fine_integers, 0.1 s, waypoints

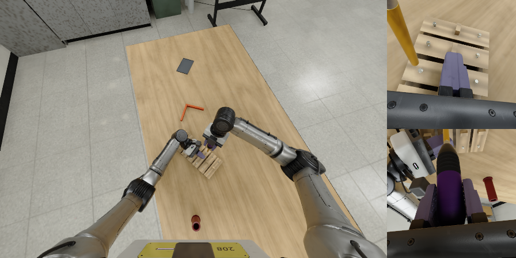R 386 -80 988, -29 20 -94, -56 -83 0, 31. L 359 -49 823, -53 -73 -43, -81 59 0, 0. Base. Head 0 69. Camera 216 0 1614, 37 0 -93, 0 -100 0
38572,-8015,98843,-28566,8791,5216,3150,35909,-4858,82270,9347,-18427,5944,0,0,0,0,1,11958

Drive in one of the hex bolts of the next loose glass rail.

38583,-8011,98890,-28567,8788,5212,44,35888,-4898,82258,9339,-18503,5870,0,-10,-12,-3,90,11963
